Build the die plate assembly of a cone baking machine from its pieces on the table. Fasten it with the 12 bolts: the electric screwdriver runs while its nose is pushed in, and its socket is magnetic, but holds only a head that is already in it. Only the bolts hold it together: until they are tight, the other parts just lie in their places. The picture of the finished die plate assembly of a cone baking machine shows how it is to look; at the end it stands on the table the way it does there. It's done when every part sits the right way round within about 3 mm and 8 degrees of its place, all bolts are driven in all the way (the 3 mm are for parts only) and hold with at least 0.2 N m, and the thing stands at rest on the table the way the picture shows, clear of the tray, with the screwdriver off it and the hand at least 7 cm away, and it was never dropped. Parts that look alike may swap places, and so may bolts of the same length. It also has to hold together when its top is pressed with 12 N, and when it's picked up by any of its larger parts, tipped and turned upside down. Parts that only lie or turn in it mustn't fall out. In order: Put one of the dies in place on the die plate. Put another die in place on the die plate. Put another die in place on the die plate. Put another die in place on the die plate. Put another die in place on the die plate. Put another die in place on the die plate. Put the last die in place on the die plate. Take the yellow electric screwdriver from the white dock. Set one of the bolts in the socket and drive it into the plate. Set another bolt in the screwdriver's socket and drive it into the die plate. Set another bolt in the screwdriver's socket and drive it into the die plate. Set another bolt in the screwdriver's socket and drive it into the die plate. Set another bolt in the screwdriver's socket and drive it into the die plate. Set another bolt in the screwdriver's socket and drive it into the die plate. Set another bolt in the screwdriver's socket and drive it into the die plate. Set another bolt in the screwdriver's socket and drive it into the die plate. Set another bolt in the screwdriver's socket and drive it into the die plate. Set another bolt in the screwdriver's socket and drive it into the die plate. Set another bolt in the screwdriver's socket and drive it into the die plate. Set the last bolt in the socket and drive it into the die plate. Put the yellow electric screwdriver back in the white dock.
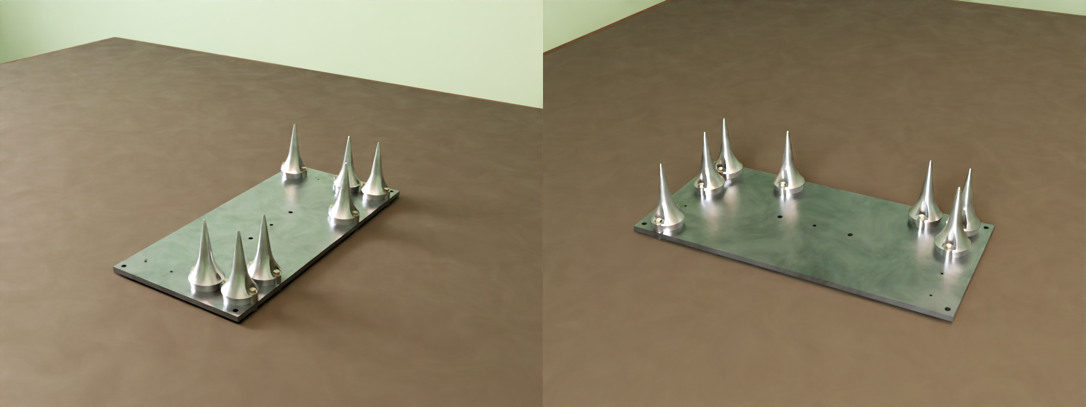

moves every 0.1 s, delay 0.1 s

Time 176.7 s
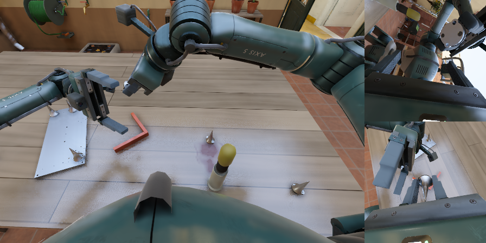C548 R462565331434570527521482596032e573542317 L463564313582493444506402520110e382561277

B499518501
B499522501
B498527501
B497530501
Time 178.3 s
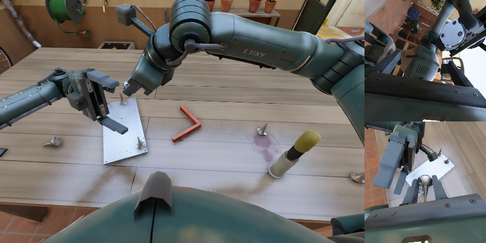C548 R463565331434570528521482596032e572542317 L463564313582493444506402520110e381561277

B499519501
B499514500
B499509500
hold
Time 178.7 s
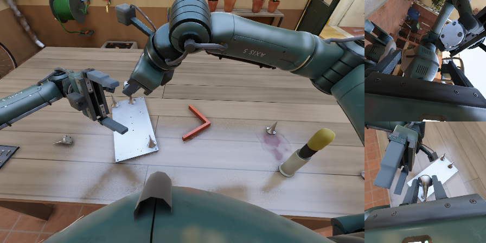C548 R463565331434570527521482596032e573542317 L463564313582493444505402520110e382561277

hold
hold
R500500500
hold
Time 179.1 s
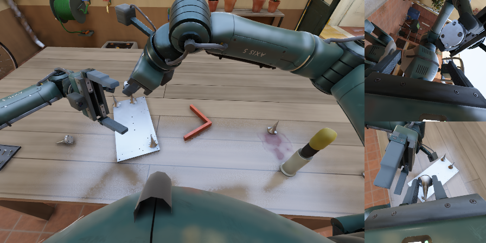C548 R462565331434570527521482596032e573542317 L463564313582493444506402520110e382561277

hold
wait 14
R500502500499500499500 L499500499
R501508501497502497500 L497499497
R501518502494504495500 L494498494
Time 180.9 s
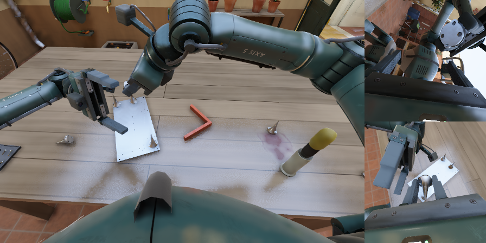C548 R462565331434570527521482596032e573542318 L463564313582493444506402520110e382561277

R502530503491506491500 L490497490
R502542505488509487500 L486497486
R502551505485511483500 L483496483
R503557505484513481500 L481495482
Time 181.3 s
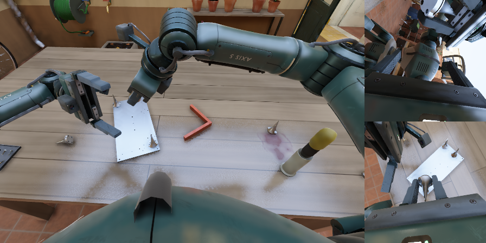C548 R463577332446581523528492596032e568544319 L459563309582493444506402520110e378560272

R505558507485514480500 L481495481
R506557507487515480500 L480494480
R505554505489515481500 L480494480
R504550504490513482500 L482494481
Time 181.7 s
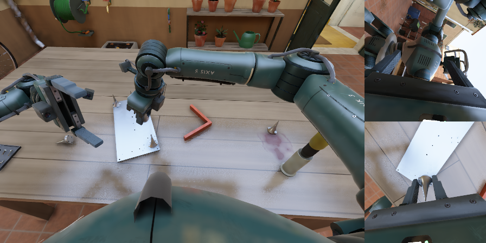C548 R465601335474596511546502589032e554549320 L451561301582493444506402520110e372558263

R503542504493511485500 L484495483
R503532503495508489500 L487496487
R502521502498504494500 L491497492
R501513502 L495498495
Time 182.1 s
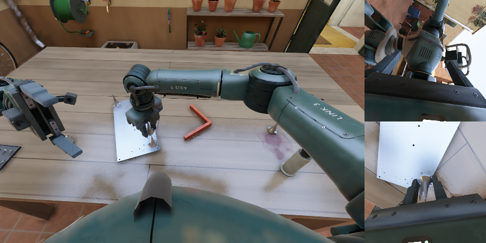C548 R467620337498600501560501580032e540556318 L444558294582493444506402520110e367555255

hold
R500501500500501500500 L499500499
hold
R500499500500500500500
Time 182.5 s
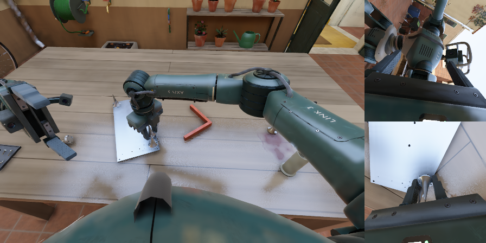C548 R467623337499600501561500579032e540557317 L443558293582493444506402520110e367555254

hold
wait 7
R500501500
R499502500
R499504500
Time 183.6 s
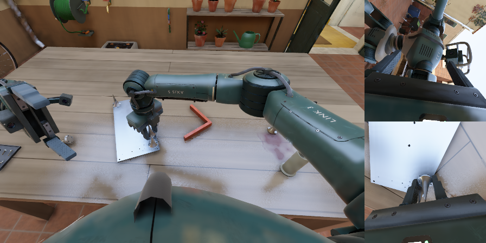C548 R467623337499600501561500579032e540556317 L443558293582493444506402520110e367555254

R499505500500499500500
R500506500
R500506500
R500505500
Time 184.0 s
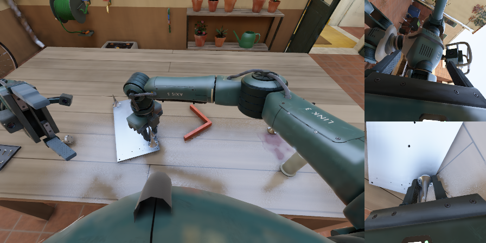C548 R467625337499600501560500580032e539557317 L443558293582493444506402520110e367555254

R500504500
R500503500
R500503500
R500500500
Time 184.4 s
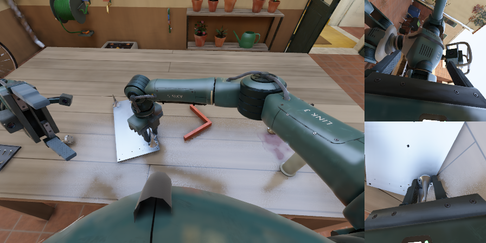C548 R467626337499600501560500580032e539558317 L443558293582493444506402520110e367555254

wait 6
R500500500499500500514
R500500500499500500509
hold
hold
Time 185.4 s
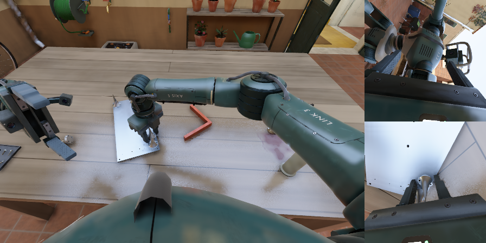C548 R467626337499600500560501580041e539558317 L443558293582493444506402520110e367555254

R500499500
R500495500
R500490500
R500484501
R500478501
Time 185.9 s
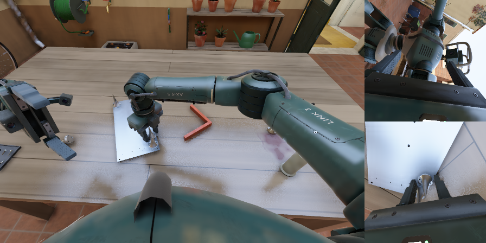C548 R467623337499600500560501580041e539556317 L443558293582493444506402520110e367555254

R500471500
R500469499
R500472499
R501478500
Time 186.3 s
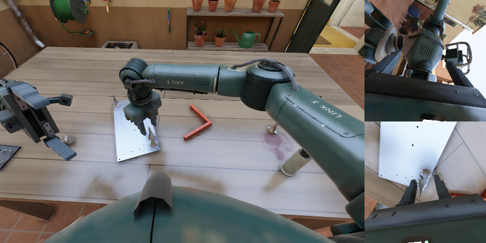C548 R467612337499600500560501580041e540550319 L443558293582493444506402520110e367555254

R500484500
R500490500
hold
hold
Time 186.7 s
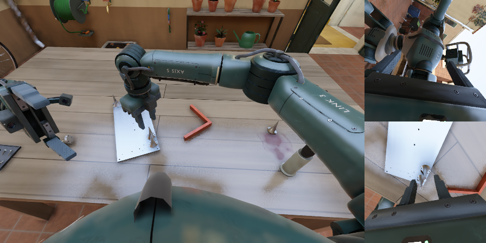C548 R467606337499600500560501580041e540548319 L443558293582493444506402520110e367555254

hold
hold
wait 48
R502500501500499500509
R508500501500497500500
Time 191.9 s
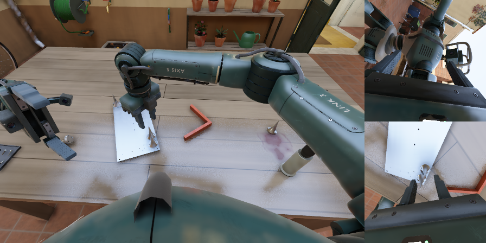C548 R467606337499600500560501580041e540548319 L443558293582493444506402520110e367555254

R517500502500495500500
R528499502500491500500
R538498503500488500500
R547497504500485500500
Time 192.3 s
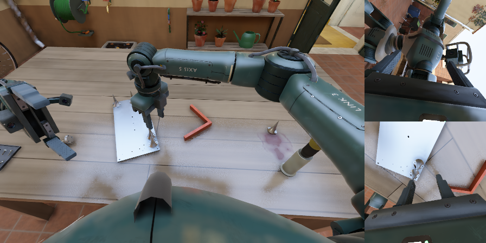C548 R478605338499600500550500587050e552548320 L443558293582493444506402520110e367555254

R551496505500483500500
R552497506500482500500
R551498505499482500500
R551498504499483500500
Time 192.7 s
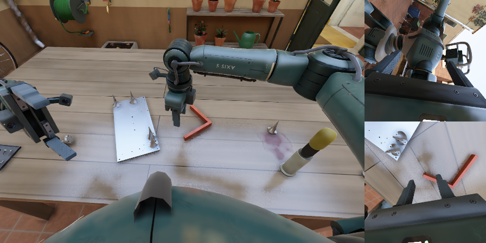C548 R497604339498600500529500596050e567547319 L443558293582493444506402520110e367555254

R551499504500483500500
R552500504500483499500
R553501504500483499500
R554501505499482500500
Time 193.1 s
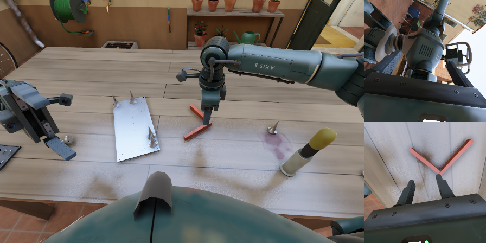C548 R522604341499600500502500600050e590546310 L443558293582493444506402520110e367555254

R554501506499482500500
R553501507500483500500
R553501506500483500500
R552501506500482500500
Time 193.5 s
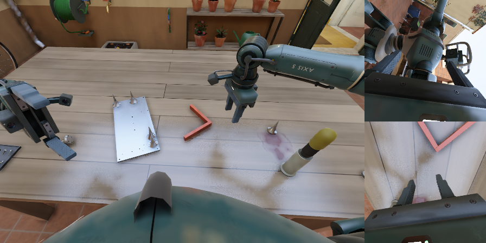C548 R545604343498600499477500597050e605545300 L443558293582493444506402520110e367555254

R552501505500482500500
R552502506500483499500
R553503506500483499500
R553506505500482500500
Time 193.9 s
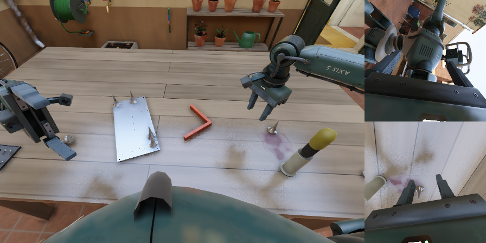C548 R565605345499600499456500590050e613545292 L443558293582493444506402520110e367555254

R550506504500483500500
R543505504500485500500e511496484
R534503503500488500500
R524502503500492499500
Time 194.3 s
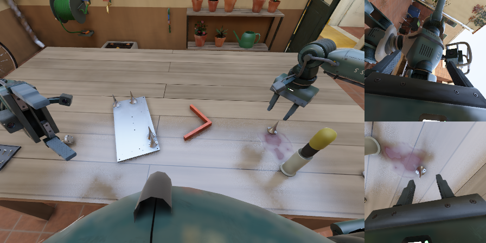C548 R585607347499600499436500577050e619544283 L443558293582493444506402520110e367555254

R515502502500495499500
R506501501
hold
hold
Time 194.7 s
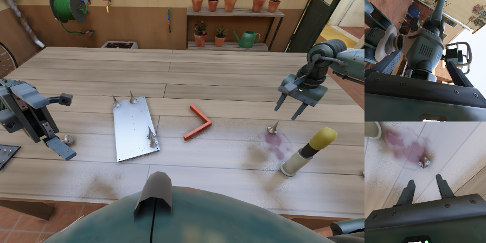C548 R591607348499600499432501573050e620544281 L443558293582493444506402520110e367555254

hold
R500500500
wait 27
R499502500500496500500
R499505499500490500500
R497509498500481500500
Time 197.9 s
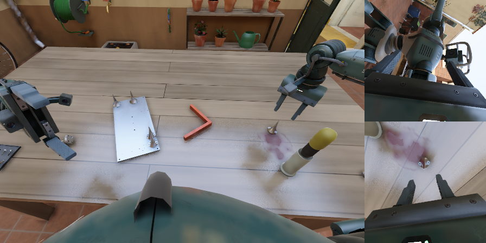C548 R590608348499600499429501570050e620544281 L443558293582493444506402520110e367555254

R496513496500472500500
R494517495500464500500
R494520495500459500500
R494523495500461500500
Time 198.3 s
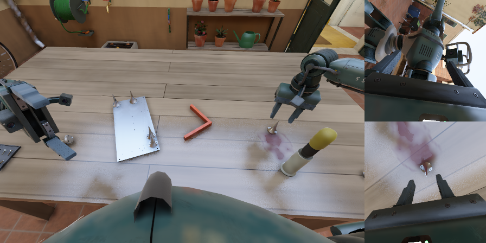C548 R589614347500600498406501534050e620545281 L443558293582493444506402520110e367555254

R495524495500466500500
R496523497500475500500
R496521498500483500500
R498517499500492500500
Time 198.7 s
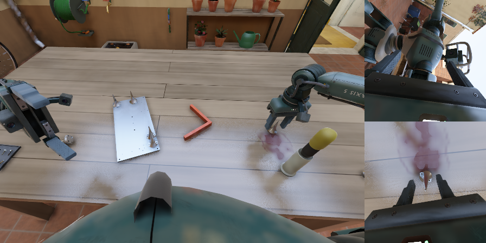C548 R587624346501600499400501490050e619548282 L443558293582493444506402520110e367555254

R500511500
R501505500
R500502500
hold
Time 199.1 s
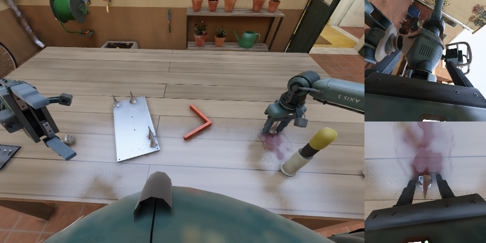C548 R587628346501600499401501486050e619549282 L443558293582493444506402520110e367555254

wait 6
R500500500500500500493
hold
R500500500500500500493
R500500500500500500493
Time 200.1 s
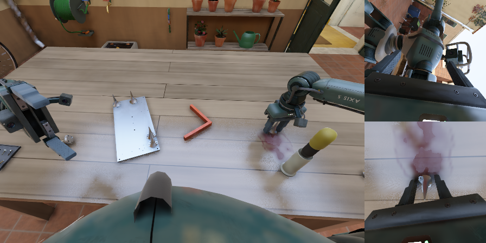C548 R587628346501600499401501486043e619550282 L443558293582493444506402520110e367555254

R500500500500500500493
R500500500500500500493
R500500500500500500493
hold
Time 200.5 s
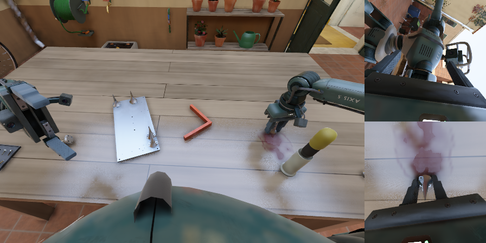C548 R587628346501600499401501486032e619550282 L443558293582493444506402520110e367555254

hold
R500500500500500500493
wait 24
R500497500 L501500501
R500493500 L502500501
R495486499501500501500 L503501503
R488479498501500502500e502491498 L504501505
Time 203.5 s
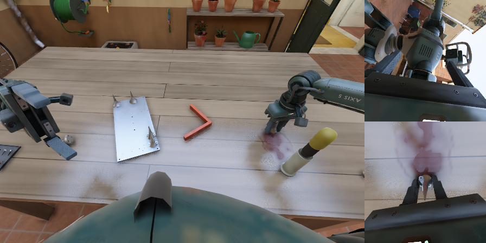C548 R587627346501600499401501486032e619549282 L443558293582493444506402520110e367555254

R478474497501501504500 L505501506
R469473497502502506500 L506501507
R459474496503503508500 L507502507
R453475495503503509500 L508502508
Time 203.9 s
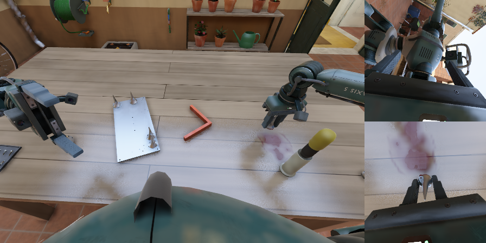C548 R578618345496600501401496487032e619547282 L445559296582493444506402520110e369556257

R449475495503504509500 L508502508
R448475495503504509500 L508502509
R448476494503503509500 L507502508
R448477493503503510500e491496514 L507503508
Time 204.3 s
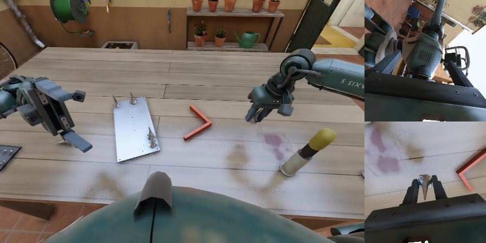C548 R555606343482598507402483493032e617546286 L449560299582493443506402520110e371558262

R448478493503503510500 L508503508e505503508
R448478494503503510500e487497517 L508502508
R448477495503503510500 L508501507e505499508
R449479494502503509500e482503520 L509503507
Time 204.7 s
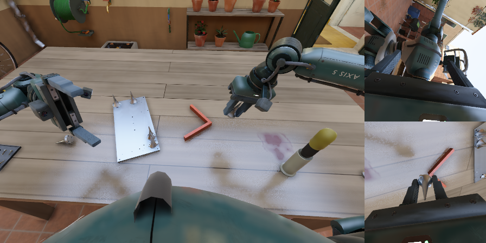C548 R533596340469594512405469496032e611543294 L452560303582494443506402519110e373559266

R447475494502503510500 L509500508
R447477492502503510500 L509503508
R447474494503503510500 L508501509
R448475493502503510500 L508502507
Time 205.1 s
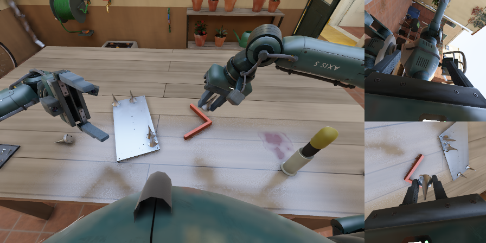C548 R513587338459590516409458499032e604543300 L455560306582493444506402520110e375559268

R448475494502503510500 L508502508
R449475495502503510500 L508502508
R449475495502503510500e467492518 L508502508
R449475495502503510500 L508502508e507499508
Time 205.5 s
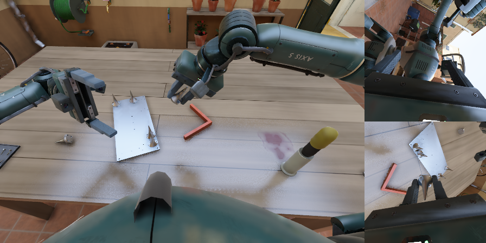C548 R491577336448583521416446501032e592541310 L459561309582493443506402520110e378560272

R452476495502503509500 L507502507
R457477495502502509500 L506502506
R468484496502501507500 L505503505
R479488497501501505500 L504501505
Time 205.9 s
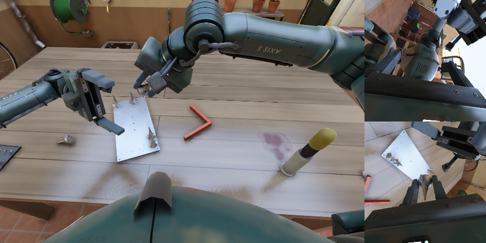C548 R471568334438575525423436503032e578538316 L462563312582493443506402520110e381562275

R489493498
hold
hold
hold
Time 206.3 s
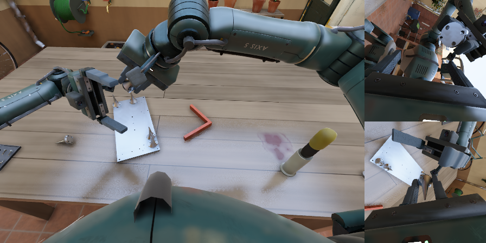C548 R464565333435572527426432503032e573537317 L463563313582493444506402520110e382562277

R500500500
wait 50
B500501500
B501505500
R500500500 B502512500
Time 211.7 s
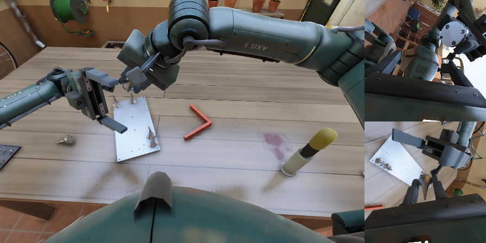C548 R464565333435572526426432503032e573538317 L463563313582493444506402520110e382562276

B504519499
B505525499
B505529499
B505533499
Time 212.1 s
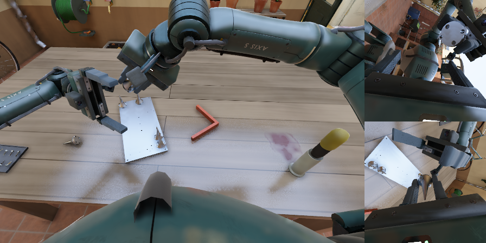C548 R464565333435572526426432503032e573538317 L463563313582493444506402520110e382562276

B506535499
B507536499
B507535499
B506533499
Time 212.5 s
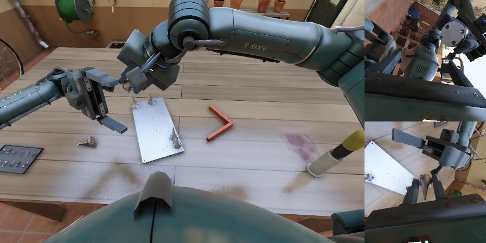C548 R464565333435572526426432503032e575538317 L463563313582493444506402520110e384562276

B505530499
B504525500
B504520500
B503513500
